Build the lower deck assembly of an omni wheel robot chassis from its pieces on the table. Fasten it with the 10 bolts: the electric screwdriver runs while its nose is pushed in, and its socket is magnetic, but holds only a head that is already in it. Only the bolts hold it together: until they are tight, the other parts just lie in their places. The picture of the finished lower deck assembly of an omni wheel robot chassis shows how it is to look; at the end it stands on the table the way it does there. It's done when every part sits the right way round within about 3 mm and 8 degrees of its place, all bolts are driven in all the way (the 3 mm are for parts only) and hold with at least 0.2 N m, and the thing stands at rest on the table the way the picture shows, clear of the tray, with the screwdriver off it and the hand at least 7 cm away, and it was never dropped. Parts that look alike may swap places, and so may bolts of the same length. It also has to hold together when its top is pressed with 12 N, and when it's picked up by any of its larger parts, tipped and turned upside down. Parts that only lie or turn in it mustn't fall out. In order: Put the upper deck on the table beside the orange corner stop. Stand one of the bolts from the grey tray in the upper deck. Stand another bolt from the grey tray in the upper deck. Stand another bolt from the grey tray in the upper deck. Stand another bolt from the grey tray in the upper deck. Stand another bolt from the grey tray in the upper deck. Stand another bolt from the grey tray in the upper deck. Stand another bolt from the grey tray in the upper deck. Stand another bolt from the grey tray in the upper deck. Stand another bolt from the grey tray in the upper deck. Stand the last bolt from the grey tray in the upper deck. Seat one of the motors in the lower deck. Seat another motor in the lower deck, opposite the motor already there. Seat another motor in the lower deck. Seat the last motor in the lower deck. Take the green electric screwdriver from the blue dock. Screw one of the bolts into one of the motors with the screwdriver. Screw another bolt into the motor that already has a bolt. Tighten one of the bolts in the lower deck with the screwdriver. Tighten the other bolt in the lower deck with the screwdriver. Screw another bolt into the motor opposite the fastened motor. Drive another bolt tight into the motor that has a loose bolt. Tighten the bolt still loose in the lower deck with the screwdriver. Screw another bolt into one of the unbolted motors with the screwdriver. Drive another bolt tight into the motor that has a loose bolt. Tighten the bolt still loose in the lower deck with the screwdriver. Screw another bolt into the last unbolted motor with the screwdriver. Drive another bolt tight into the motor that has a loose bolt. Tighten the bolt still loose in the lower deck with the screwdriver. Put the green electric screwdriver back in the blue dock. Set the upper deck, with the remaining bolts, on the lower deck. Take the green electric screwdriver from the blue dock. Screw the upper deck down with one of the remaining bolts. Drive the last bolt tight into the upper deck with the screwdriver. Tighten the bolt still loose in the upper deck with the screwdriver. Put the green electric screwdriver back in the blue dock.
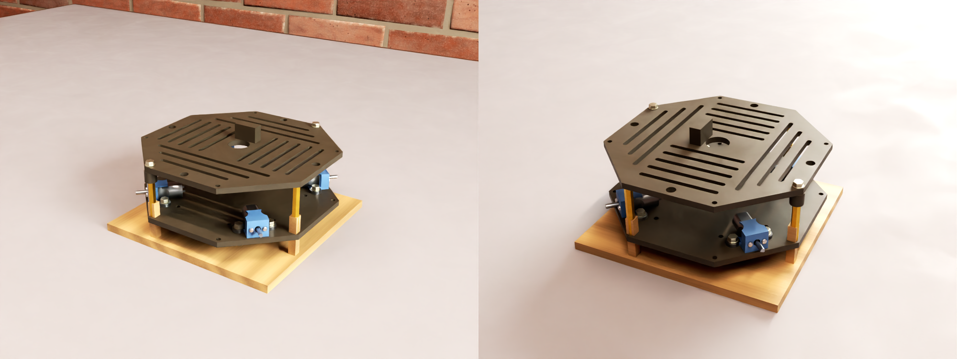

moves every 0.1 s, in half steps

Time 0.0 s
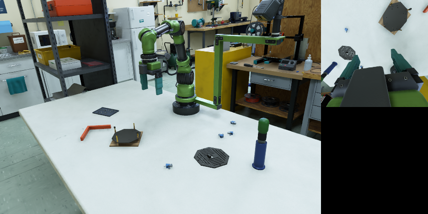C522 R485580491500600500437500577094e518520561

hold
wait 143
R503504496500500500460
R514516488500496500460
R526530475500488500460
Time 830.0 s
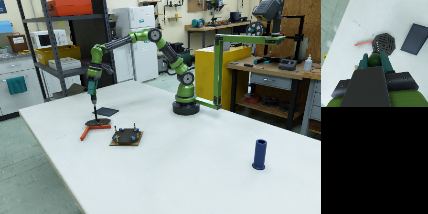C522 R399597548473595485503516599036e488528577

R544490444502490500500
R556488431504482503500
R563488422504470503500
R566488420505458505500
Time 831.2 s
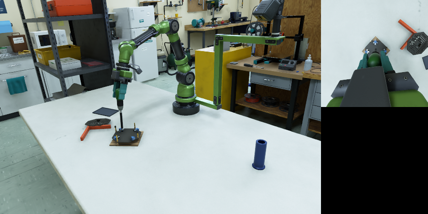C522 R444590505477594475428501569036e510518573

R582492459502480502500
R571498468
R549510479500500500500
R526522489
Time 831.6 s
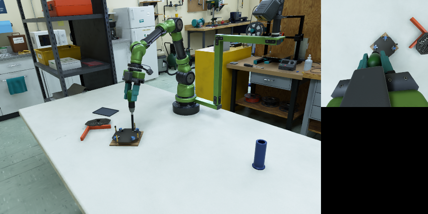C522 R459591498477594474422499563036e516517574

R508518497
hold
R500498500
hold
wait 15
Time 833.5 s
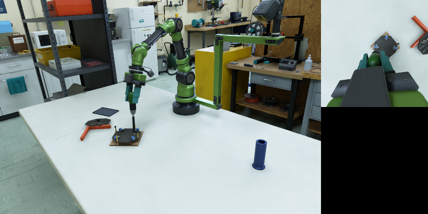C522 R460593497478594474422499563036e516517573

hold
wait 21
R500502500
R500514500
R500524502
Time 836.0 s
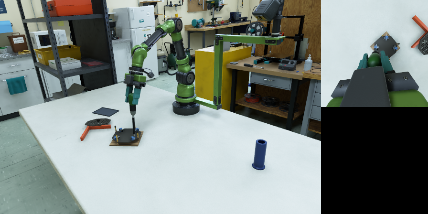C522 R460594497478594474422499563036e515517573

R500522502
hold
hold
hold
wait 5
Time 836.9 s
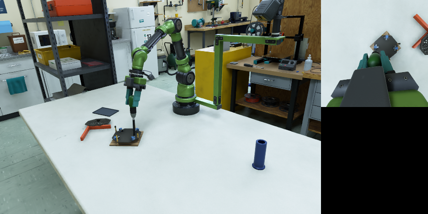C522 R460597497478594474422499563036e515517572

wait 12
R500500500
R500502500
R500506500
hold
hold
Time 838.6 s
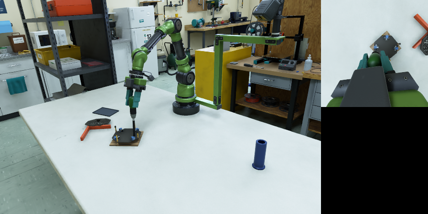C522 R460598497478594474422499563036e514517572

hold
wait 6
R500500502
R500504502
R500506500
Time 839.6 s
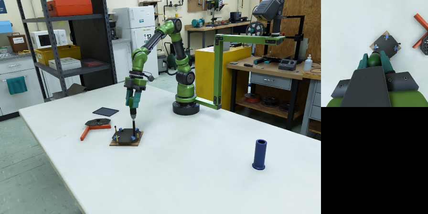C522 R460599498478594474422499563036e514517572

R500506500
hold
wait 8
R500506500
R500510500
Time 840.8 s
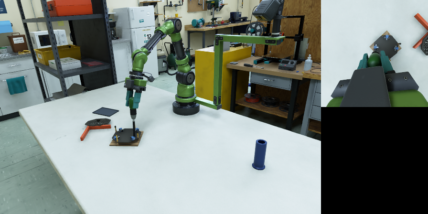C522 R460600498478594474422499563036e514517572

R502512500
hold
hold
hold
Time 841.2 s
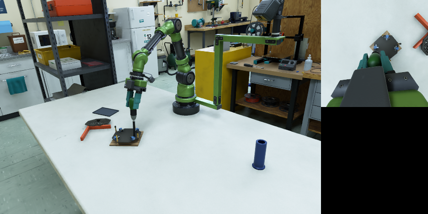C522 R460600498477594474422499563036e514517572

hold
hold
hold
hold
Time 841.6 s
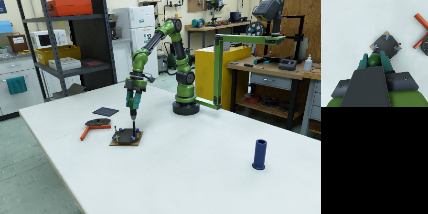C522 R460600498477594474422499563036e514517572

hold
hold
hold
hold
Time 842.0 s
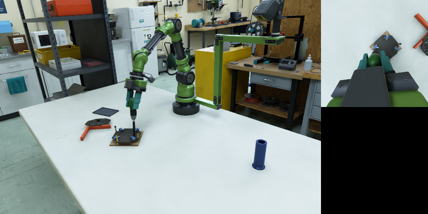C522 R460600498477594473422499563036e514517572

hold
hold
hold
hold
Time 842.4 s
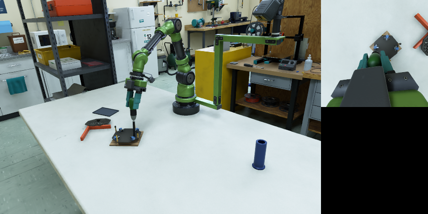C522 R460600498477594473422499563036e514517572

hold
hold
R500506500
hold
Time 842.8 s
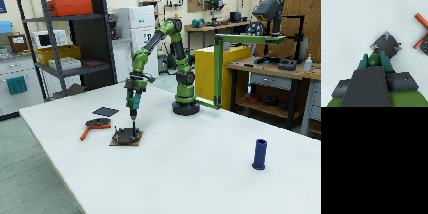C522 R460600498477594474422499563036e514517572

hold
hold
hold
hold
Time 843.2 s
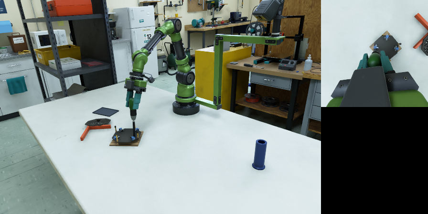C522 R460600497477594474422499563036e514517572

hold
hold
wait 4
R502502500
R502500500
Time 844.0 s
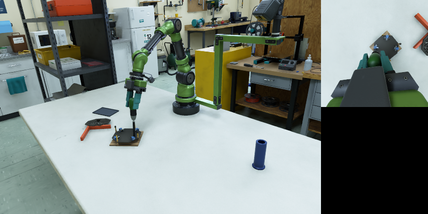C522 R460600497477594474422499563036e514517572

hold
R500502500
hold
hold
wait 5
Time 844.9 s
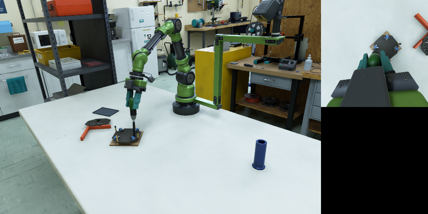C522 R460600497477594474422499563036e514517572

R495502495505500495500
R484504486512500488500
R475504478517500480500
R473504476517500478500
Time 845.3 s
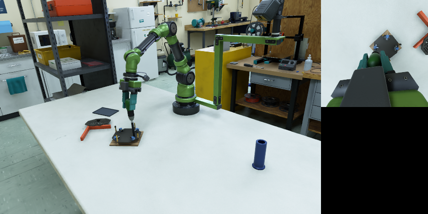C522 R456600494487598482422501563036e507521566

R478504481512500484500
R490504488507500491500
R504500501498500502500
R522496517486500516500
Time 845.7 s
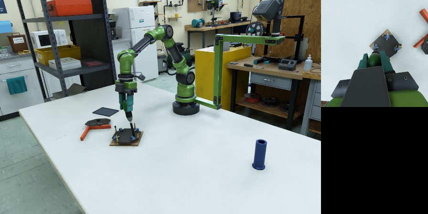C522 R455600493490598485422502563036e502524562

R525494526479500519500
R513498526481500507500
R500500528480500497500
R497500536475500494500
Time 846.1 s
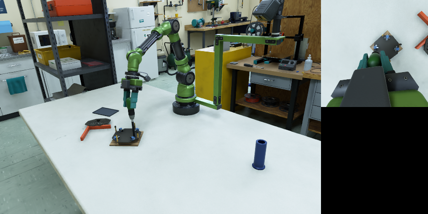C522 R457600499484594468422508562036e511518572

R498502540471500494500
R496504542471500494500
R496506542471500492500
R496510544471500492500
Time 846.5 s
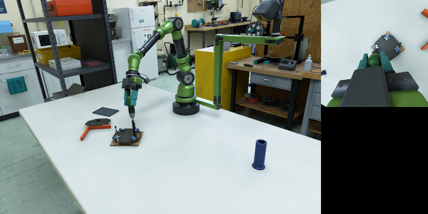C522 R456601509488584447423525558036e516516580

R495508538477500495500
R495502522486500496500
R497492504498500500500
R499486492506500503500
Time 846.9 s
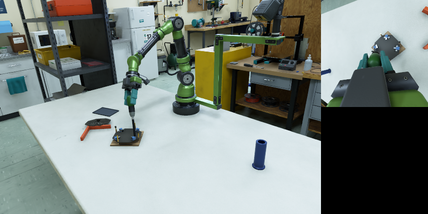C522 R455602512488580441423531556036e517515582

R500484488508500503500
R501490492
hold
hold
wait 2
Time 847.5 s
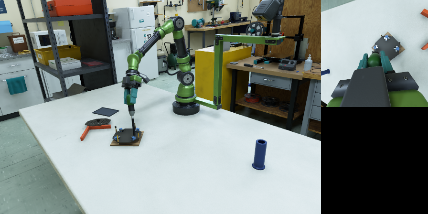C522 R455600511488581443423528557036e518515582

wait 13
R500498500
R498480500
R494456501500504498500
R477440505505510497500
R456436512509514495500
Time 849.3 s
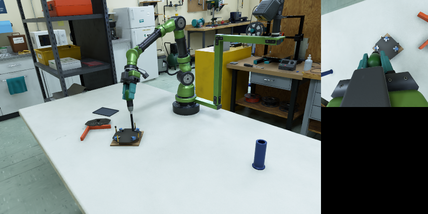C522 R454594511488582444424529559036e520515582

R432454525509518495500
R416480537509520495500
R409494546511522495500
R408496550511522495500
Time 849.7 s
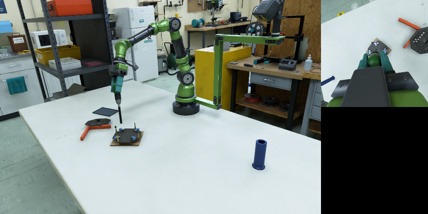C522 R437586519483587454436526572036e512517581

R411496556508522497500
R412496562508524497500
R414496565510524497500
R418496567510522497500
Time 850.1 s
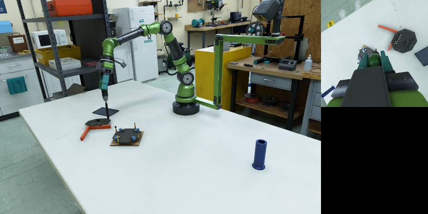C522 R418586532479591464450522584036e501520580

R424498570508522499500
R427502575508524501500
R443518563508520501500
R464538543506514501500
